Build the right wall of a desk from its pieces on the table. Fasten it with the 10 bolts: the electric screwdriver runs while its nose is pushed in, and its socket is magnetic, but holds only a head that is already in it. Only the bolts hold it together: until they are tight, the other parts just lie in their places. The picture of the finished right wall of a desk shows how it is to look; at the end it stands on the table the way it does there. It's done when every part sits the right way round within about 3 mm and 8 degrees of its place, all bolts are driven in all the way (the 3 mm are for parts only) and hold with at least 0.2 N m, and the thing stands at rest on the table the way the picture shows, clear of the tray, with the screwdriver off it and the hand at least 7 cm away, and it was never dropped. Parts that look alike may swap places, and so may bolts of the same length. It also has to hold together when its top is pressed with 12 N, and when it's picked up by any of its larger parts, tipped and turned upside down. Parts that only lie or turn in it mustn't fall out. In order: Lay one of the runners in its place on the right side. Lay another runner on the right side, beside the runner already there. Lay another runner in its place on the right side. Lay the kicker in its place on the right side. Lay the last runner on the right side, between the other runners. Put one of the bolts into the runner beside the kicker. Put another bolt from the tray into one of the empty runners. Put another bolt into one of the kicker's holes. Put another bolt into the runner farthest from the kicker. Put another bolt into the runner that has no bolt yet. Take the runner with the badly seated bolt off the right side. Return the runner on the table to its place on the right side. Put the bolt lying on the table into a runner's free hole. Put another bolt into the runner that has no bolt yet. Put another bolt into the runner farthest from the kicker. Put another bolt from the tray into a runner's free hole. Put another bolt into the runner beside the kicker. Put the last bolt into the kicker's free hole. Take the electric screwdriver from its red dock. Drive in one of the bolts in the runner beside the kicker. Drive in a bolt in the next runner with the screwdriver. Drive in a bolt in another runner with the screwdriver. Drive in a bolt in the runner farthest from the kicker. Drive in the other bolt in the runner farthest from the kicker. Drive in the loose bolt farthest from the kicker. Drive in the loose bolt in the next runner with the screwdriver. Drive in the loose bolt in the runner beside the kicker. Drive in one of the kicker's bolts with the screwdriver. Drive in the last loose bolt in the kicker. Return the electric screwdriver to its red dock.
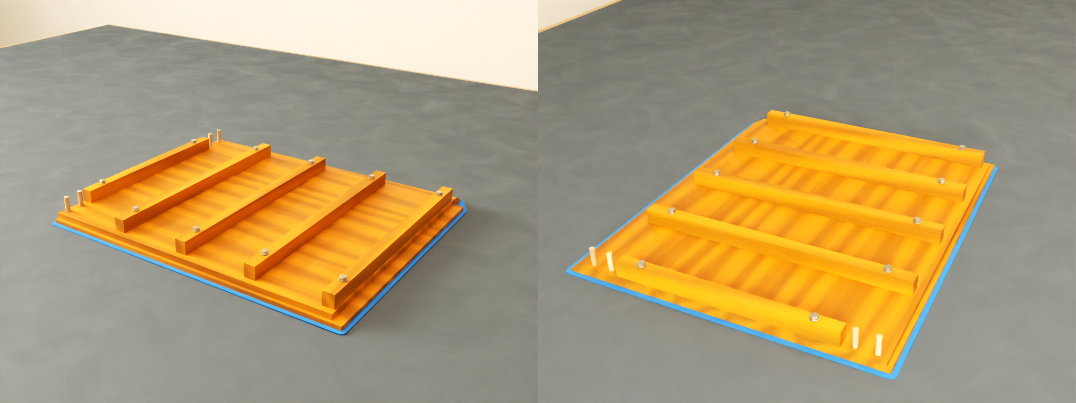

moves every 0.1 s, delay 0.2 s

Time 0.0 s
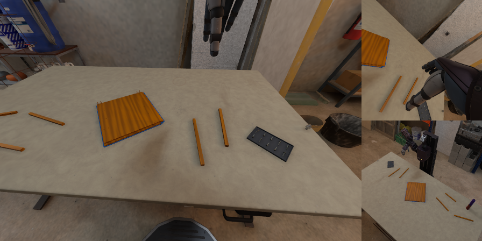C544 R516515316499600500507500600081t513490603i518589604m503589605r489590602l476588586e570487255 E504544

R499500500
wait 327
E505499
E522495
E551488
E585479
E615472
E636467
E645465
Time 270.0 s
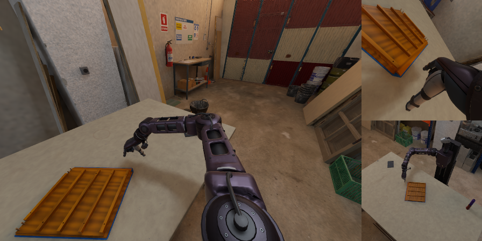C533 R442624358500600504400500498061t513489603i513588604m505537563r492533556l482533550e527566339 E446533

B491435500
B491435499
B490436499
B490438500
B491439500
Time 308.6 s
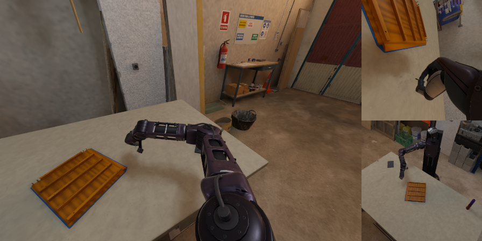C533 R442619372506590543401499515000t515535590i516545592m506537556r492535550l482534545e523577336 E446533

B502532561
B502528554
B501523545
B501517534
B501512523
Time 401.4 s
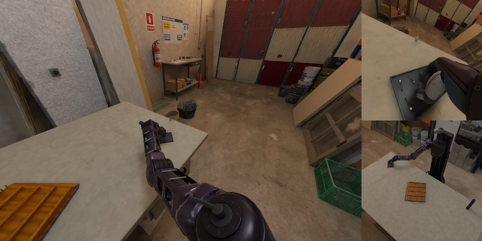C533 R465636408478595521568500574006t515526590i515553591m505537562r492534555l482533550e484598317 E446533

R497501501
R497502502500499500500
R497502502500499500500
R497501502501499500500
R498501502
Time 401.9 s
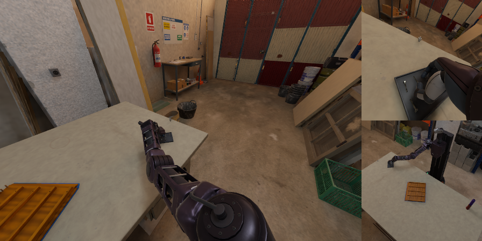C533 R463637410477595520566500575006t515526590i515553591m505537562r492534555l482533550e484596319 E446533

R499502500500499500500
R499502499
R500502499
R500500499
hold
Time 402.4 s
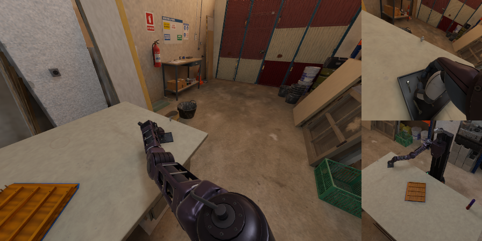C533 R462639411477595520565500576006t515526590i515553591m505537562r492534555l482533550e484594320 E446533

hold
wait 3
R500500499
hold
R501500499
R501500499
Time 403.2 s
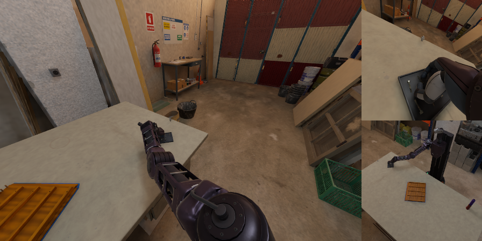C533 R462639411477595520565500576006t515526590i515553591m505537562r492534555l482533550e484594321 E446533

R500500499
R500500499t500501500i500498500
Rt500503499i500498499m500500499l500500499
R500501498t501505498i501495498m500500497r500500497l500500498
Rt500505499
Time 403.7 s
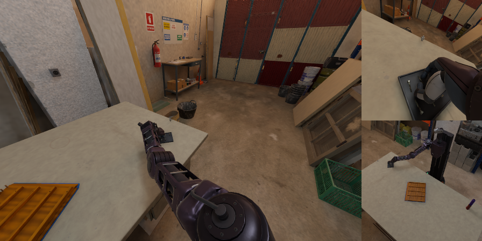C533 R462639411476595520565500576005t515527590i515552591m505537562r492534555l482533550e484594321 E446533

Rm500500497l500500498
Rm500500497r500500498l500500498
Rt500502500i500499500r500500498
Ri500498500m500500497r500500498l501500498
R501500500t500502500r500500498
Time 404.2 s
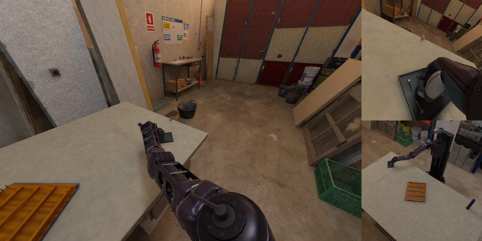C533 R462640411476595520565500576000t515532588i516548589m505537558r492534552l482533547e484594321 E446533

Rt500502500i500498500m500500498r500500498l500501498
R500500499m500500498r500500498l500500498
Rt500500501i500500501m500501498r500501498l500501499
Rm500501500r500501499
Rt500499501i500501501m500500502r500501501l500500501
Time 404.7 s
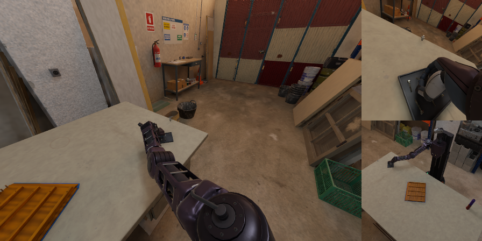C533 R462640411476595520565500576000t515534588i516546590m505537554r492534549l482534544e485594321 E446533

R500501499t500500501i500499501m500499503r500500502l500500502
Rt500501500i500498500m500500501r500500501l500500501
hold
Rt500502499r500501499l500500499
R500501498
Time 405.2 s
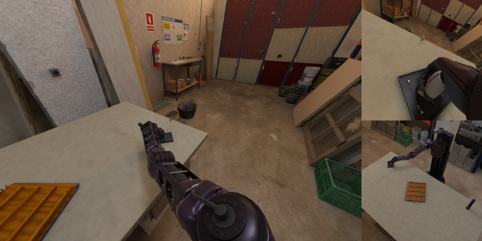C533 R462640411476595521565500576000t515534589i516545590m505537556r492535550l482534545e485594321 E446533

hold
Rt500502500m500500499
Re505501502
R500500499
R500498499
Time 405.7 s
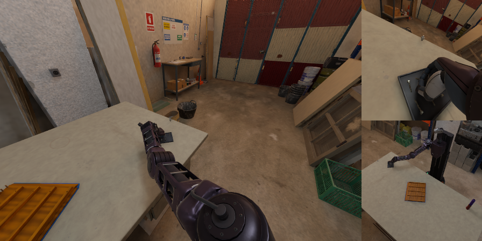C533 R462640411477595521565500576000t515534589i516546590m505537555r492535549l482534545e485594321 E446533

R500495499
R500492499
R500490498
R500490498
R500492498m500500501
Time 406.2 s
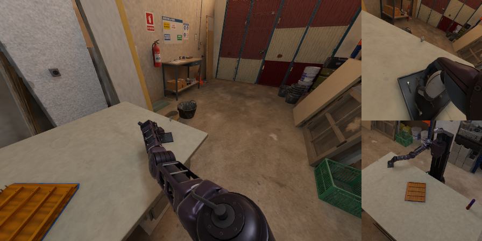C533 R462637411477595520565500576000t515534589i516546591m505537555r492535549l482534545e485595321 E446533

hold
hold
hold
hold
Rl500500501
Rr500500501
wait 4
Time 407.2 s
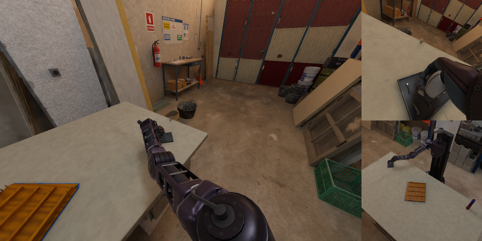C533 R462635411477595520565500576000t515534589i516546591m505537556r492535550l482534546e485595321 E446533

hold
E502501
E517505
E546512
E581521
E611529
E628534
E628534
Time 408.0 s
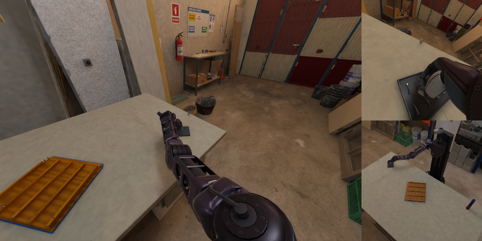C537 R515634415483595526584500555000t515534589i516546591m505537556r492535550l482534546e512593322 E462537

E613530
E583521
hold
hold
hold
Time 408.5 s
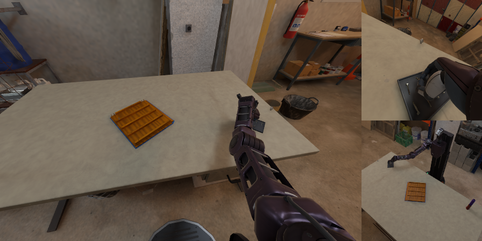C545 R612631381499595531600500503000t515534589i516546591m505537556r492535550l482534546e560590304 E493545

hold
hold
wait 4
Re506501498
R500498499e512502495
Re515501494
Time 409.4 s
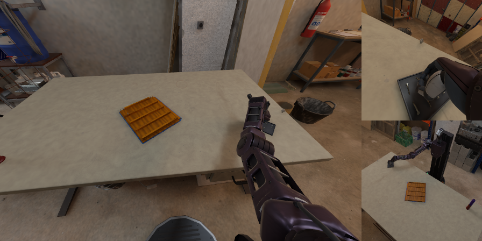C546 R615630379500595531600500500000t515534589i516546591m505537556r492535550l482534546e563590302 E495545

Re515499494
R499499499e515498494
Re515497495
Re515496495
Re515494496
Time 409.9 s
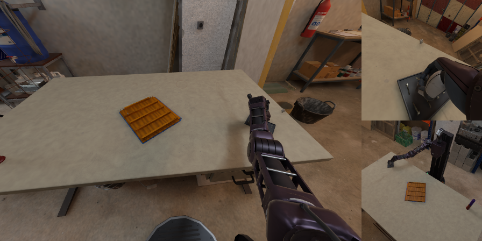C546 R615630379500595531600499500000t515534589i516546591m505537556r492535550l482534546e570590299 E495545

R499498500e514493497
Re513492497
Re512491497
Re511490498
Re510490498
